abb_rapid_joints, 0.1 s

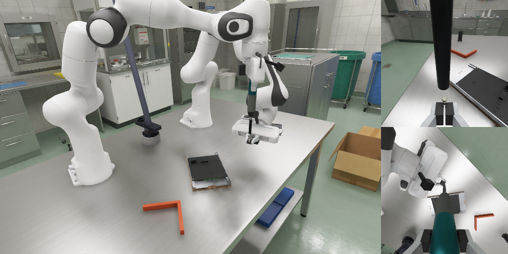R joints 27 23 20 84 -8 75 7, 549 102 368, -1 0 -100, 66 -75 -1, 31. L joints 7 25 3 133 102 69 22, 547 115 130, 16 -96 -24, -99 -17 0, 2. Camera 964 -655 585, -64 65 -41, 73 69 -5
T_ROB_R: MoveAbsJ [27.4,22.7,19.8,83.7,-7.8,74.9,6.6], vmax, fine, tool0;
T_ROB_R: g_MoveTo 31.1;
T_ROB_L: MoveAbsJ [6.6,25.4,3.0,132.8,102.4,68.9,21.6], vmax, fine, tool0;
T_ROB_L: g_MoveTo 1.8;

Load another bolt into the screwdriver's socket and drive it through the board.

T_ROB_R: MoveAbsJ [27.1,22.5,19.7,86.1,-7.8,72.7,6.7], vmax, fine, tool0;
T_ROB_R: g_MoveTo 0.2;
T_ROB_L: g_MoveTo 0.5;
